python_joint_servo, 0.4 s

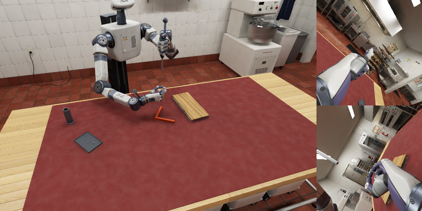R joints 29 25 -21 70 139 -55 -1, 623 -129 177, -18 94 28, 98 17 5, 0, tips 18 41 106, 19 54 108, 7 45 63, -10 43 56, -22 41 51. L joints 69 0 -41 84 47 -42 96, 619 -200 476, -5 -100 -2, -100 5 0, 0, tips 66 -95 79, 22 -45 77, 5 -42 77, -11 -41 76, -30 -49 78. Torso joints 630. Base. Camera 1376 -936 833, -57 57 -59, 71 70 0
right.servo_j([0.507, 0.443, -0.358, 1.223, 2.420, -0.952, -0.015])
right.gripper.move(0.000)
right.move_thumb(0.018, 0.041, 0.106)
right.move_index(0.019, 0.054, 0.108)
right.move_middle(0.007, 0.045, 0.063)
right.move_ring(-0.010, 0.043, 0.056)
right.move_little(-0.022, 0.041, 0.051)
left.servo_j([1.204, -0.003, -0.724, 1.471, 0.818, -0.738, 1.678])
left.gripper.move(0.000)
left.move_thumb(0.066, -0.095, 0.079)
left.move_index(0.022, -0.045, 0.077)
left.move_middle(0.005, -0.042, 0.077)
left.move_ring(-0.011, -0.041, 0.076)
left.move_little(-0.030, -0.049, 0.078)
torso.move(0.630)
base.move(0.000, 0.000, 0.000)

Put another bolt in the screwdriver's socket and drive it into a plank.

right.servo_j([0.492, 0.401, -0.322, 1.194, 2.461, -0.987, -0.052])
right.move_thumb(0.018, 0.046, 0.103)
right.move_index(0.020, 0.050, 0.106)
right.move_ring(-0.011, 0.043, 0.057)
right.move_little(-0.021, 0.042, 0.052)
left.servo_j([1.098, -0.040, -0.769, 1.548, 0.348, -0.792, 1.967])
left.move_thumb(0.064, -0.096, 0.080)
left.move_index(0.022, -0.046, 0.074)
left.move_middle(0.005, -0.043, 0.073)
left.move_ring(-0.011, -0.042, 0.074)
left.move_little(-0.029, -0.049, 0.078)
